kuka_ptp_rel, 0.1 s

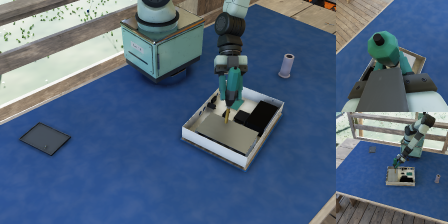R joints -45 46 -42 140 30 -27 31, 424 -99 182, 55 -51 -66, -66 -75 2, 38. Camera 876 -760 830, -55 49 -68, 67 74 0

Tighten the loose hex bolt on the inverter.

PTP_REL {A1 1.66, A2 -0.91, A3 1.84, A4 0.27, A5 -3.91, A6 -2.67, A7 -0.15}
GRIP(0.4)
